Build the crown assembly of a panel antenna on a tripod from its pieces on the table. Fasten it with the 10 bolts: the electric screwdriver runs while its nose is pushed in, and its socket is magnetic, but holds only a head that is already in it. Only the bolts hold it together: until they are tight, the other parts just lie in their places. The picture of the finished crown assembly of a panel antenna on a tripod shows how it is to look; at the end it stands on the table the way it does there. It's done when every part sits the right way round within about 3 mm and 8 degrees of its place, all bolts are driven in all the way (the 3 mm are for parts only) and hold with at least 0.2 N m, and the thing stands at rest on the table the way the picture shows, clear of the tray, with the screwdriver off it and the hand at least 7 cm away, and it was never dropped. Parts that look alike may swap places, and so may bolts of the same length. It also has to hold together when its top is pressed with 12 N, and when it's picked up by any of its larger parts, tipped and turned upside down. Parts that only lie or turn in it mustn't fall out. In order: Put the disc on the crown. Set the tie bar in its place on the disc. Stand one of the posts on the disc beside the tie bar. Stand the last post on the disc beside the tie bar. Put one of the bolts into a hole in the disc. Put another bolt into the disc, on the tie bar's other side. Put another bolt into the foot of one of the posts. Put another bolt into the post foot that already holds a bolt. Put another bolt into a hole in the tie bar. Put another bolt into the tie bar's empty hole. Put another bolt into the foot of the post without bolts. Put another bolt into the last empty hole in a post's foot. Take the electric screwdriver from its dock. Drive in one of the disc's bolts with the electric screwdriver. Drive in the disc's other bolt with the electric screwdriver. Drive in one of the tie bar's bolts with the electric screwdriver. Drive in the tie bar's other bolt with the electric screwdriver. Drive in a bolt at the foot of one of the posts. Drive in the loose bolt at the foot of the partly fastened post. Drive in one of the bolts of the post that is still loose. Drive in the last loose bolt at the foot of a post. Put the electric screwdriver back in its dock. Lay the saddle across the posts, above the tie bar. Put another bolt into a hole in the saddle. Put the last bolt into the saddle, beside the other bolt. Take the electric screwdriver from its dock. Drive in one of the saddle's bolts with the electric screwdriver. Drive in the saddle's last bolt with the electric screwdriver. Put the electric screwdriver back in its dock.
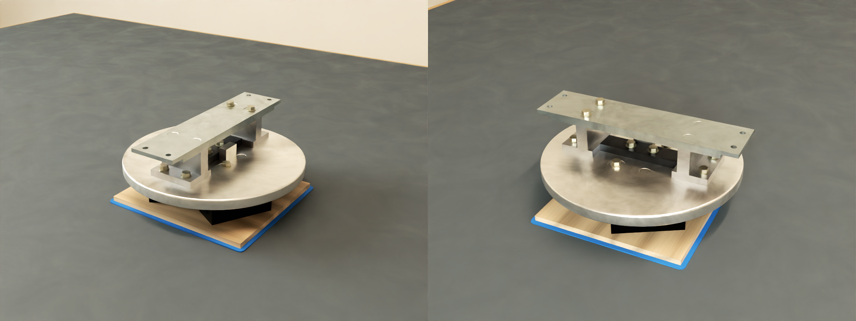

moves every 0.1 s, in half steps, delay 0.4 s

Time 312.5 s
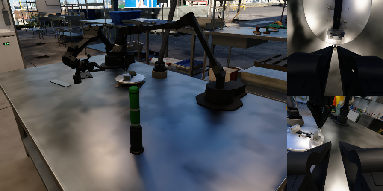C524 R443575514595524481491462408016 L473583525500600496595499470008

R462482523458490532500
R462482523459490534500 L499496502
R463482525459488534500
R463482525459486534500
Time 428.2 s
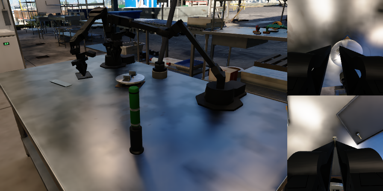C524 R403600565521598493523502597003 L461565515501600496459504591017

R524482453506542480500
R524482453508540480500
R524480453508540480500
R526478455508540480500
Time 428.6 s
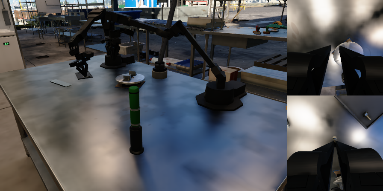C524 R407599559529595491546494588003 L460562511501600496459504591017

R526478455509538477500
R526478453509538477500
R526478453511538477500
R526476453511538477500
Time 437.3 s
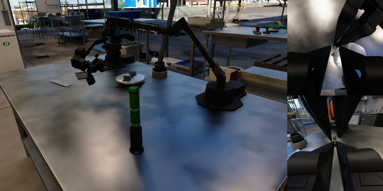C524 R459570510599508487487495401003 L461569511500600496460503591017

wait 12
L503460503502500510483
hold
hold
hold
hold
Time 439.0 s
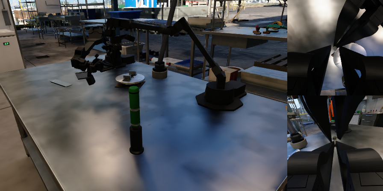C524 R459570510599508487487495401003 L461569511500600496460503591017

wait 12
R498462499492500500514
R498462499492500500513
hold
L500460502
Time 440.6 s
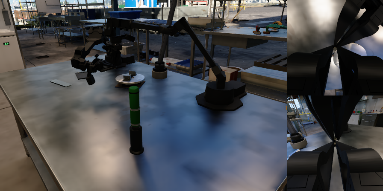C524 R459570510599508487487494401003 L461569511500600496460503591008

R492470500 L500460502502500508500
R478478501494500501500 L500460502501498506500
R460484505499502502500 L503456514501492506500
R443484509504504509500 L511452537502482510500
R437488513514508515500 L519460561503472512500
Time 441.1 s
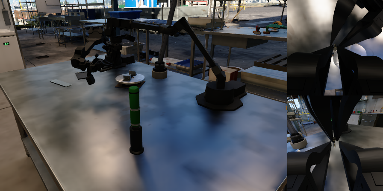C524 R459569510599508487487494401016 L461569511500600496460503592008

R448494514520512522500 L527476586503464512500
R463492519523516527500 L533486597505460511500
R476488520523516529500 L538494598505460511500
R481490523524516531503 L540494591505458511500
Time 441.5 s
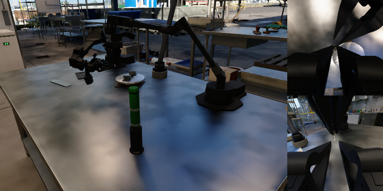C524 R455570511599510487487496401016 L461566512500600496455503589008

R477496526526516531500 L544490588505458511500
R472498531524518531496 L545488586507458511500
R469498534524518531500 L549490585507458511500
R466500537522520534495 L551490585507458513500
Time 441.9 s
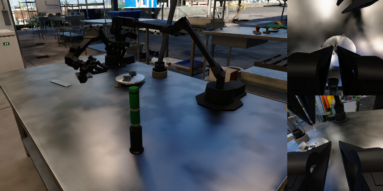C524 R447575514595525482479511403016 L466569527499600496436502576008

R463500542522520534500 L554490582509458512500
R461500544520520534500 L553500576506462509500
R458500549520520534500 L548522563503468503500
R455502552521520536500 L535536543500478500500
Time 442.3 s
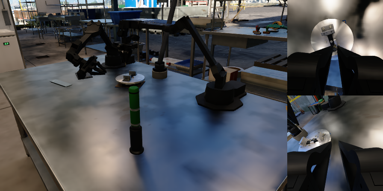C524 R444581519588543481468525408015 L473574541498600496418501557008

R452502557519522537500 L518544524498488500500
R451502561517522537500 L506546509
R447502564515522538500 L500538502500498500500
R446502566516522539503 L498526500
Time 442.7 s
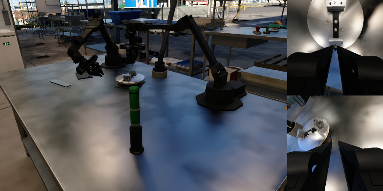C524 R438586526577561481454533418013 L482579553497600496407499536008

R445502571516520539500
R444500575514520542496
R440498578512520542500
R437496581508520543500
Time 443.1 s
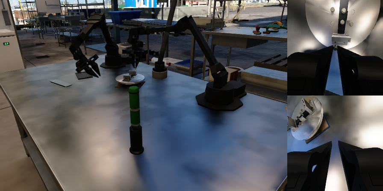C524 R431592536561577483438533429013 L485587556498600495405500531008

R436496585506520544500
R437496589504518544500
R436494593505518546500
R438494595503516547500
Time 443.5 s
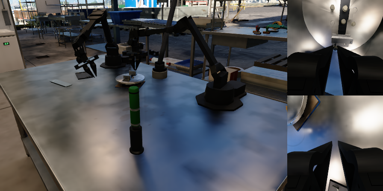C524 R423596549541590488424527441012 L485589556499600495405500532008

R440492594500514545500
R447490587497510540500
R456488568495506532500
R470488546495504524500
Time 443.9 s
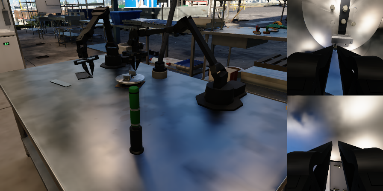C524 R413598564518598491413511451012 L485589556499600495405500532008

R483488523
hold
hold
hold
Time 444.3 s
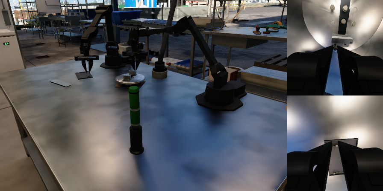C524 R405599578496600492410493458012 L485589556499600495405500531008

hold
hold
hold
hold
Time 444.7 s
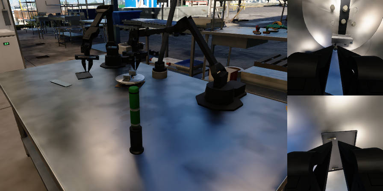C524 R403599582490599493410488459012 L485589556499600495405500531008

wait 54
R497494495495496503500 L494488501
R496508493496488501500 L492484502503500505500
R498520490498482500500 L490484502
R496528491500484500500 L490488502
R495530495500490500500 L492492502503500503500
R495526495 L494496501500500502500
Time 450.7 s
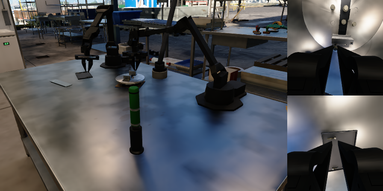C524 R403599582490599492410488458012 L485590556499600495405501531008

R493518497498496500500 L494498499
L494500499
L494496501500500502500
L494496501
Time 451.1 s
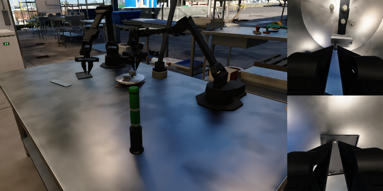C524 R403603580491599491414488450012 L484590556498600495405500531008

R498500500 L494496501
L494494501502500501500
hold
hold
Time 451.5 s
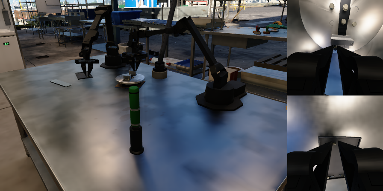C524 R403605580491599491415488449012 L484591556499600494405501531008

hold
hold
hold
hold
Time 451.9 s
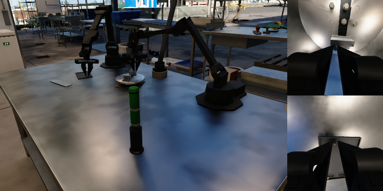C524 R403605580491599491415487449012 L484592556499600494405501532008

hold
hold
hold
hold
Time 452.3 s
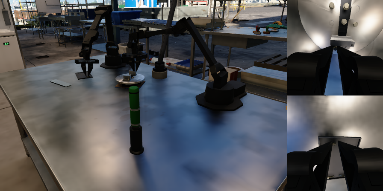C524 R403605580491599491415487449012 L484592556500600494405502531008

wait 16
R498500500500502500488
hold
hold
hold
hold
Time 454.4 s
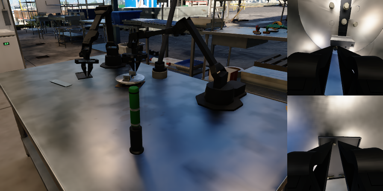C524 R403605580491599491415487449012 L484593556500600494405502531008

L493486504503500503500
hold
L493490504
L493494504
L495498503500500502500
L494498501
L494496501
hold
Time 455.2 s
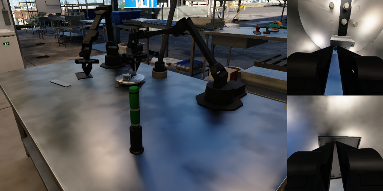C524 R402605580491599491415487449003 L484593556500600494405502531008

hold
hold
hold
R496492501498500500500
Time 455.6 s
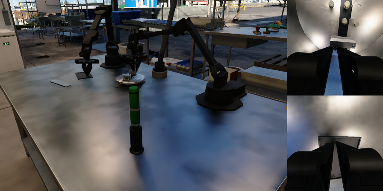C524 R402605580491599491415487449003 L484594556500600493405502531008

R492478502496500501500
R491478504
R489492507
R491502506499500502500
R493504504
hold
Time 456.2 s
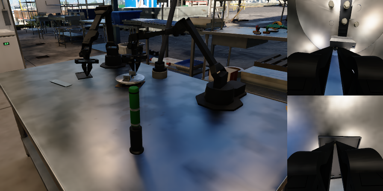C524 R402605581491599491415488449003 L484594556500600493405502531008

hold
hold
hold
hold
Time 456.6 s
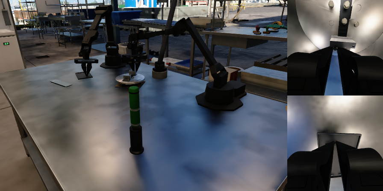C524 R401605582491599491415487449003 L484594556500600493405502532008

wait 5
R498498500498500500514
R498498500498500500509
hold
hold
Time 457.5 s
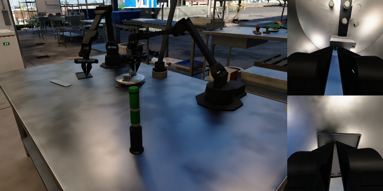C524 R401605582491599491415487449003 L484594556500600493405502532008

R502496501
R501480498498498500500
R500462492496492501500
R500456490497480503500
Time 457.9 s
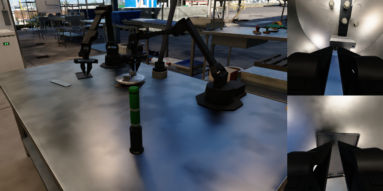C524 R401605581490599490415486449012 L484594556500600493405502532008

R497456486495468505500
R497466486497458507500
R497474488499456506500
R497478488499454506500
R497480488499454506500
